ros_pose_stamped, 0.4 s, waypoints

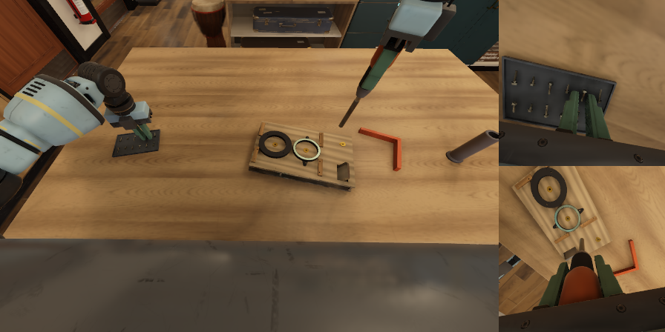R 532 -241 281, 1 0 -100, 86 -51 0, 37. L 598 367 18, 0 0 -100, 21 -98 0, 11. Base. Camera 197 1 488, 51 1 -86, 1 -100 0
right_pose: {position: {x: 0.5321, y: -0.2405, z: 0.2807}, orientation: {x: -0.868, y: -0.497, z: -0.004, w: 0.001}}
right_gripper: {position: 0.0369}
left_pose: {position: {x: 0.5981, y: 0.3670, z: 0.0180}, orientation: {x: 0.995, y: 0.103, z: 0.001, w: 0.002}}
left_gripper: {position: 0.0114}
base: {forward: 0.0000, left: 0.0000, turn_left: 0.000}

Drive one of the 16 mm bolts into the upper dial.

right_pose: {position: {x: 0.5316, y: -0.2408, z: 0.2815}, orientation: {x: -0.870, y: -0.492, z: -0.003, w: 0.000}}
right_gripper: {position: 0.0000}
left_pose: {position: {x: 0.5981, y: 0.3670, z: 0.0140}, orientation: {x: 0.995, y: 0.103, z: -0.003, w: 0.001}}
base: {forward: 0.0000, left: -0.0001, turn_left: 0.000}
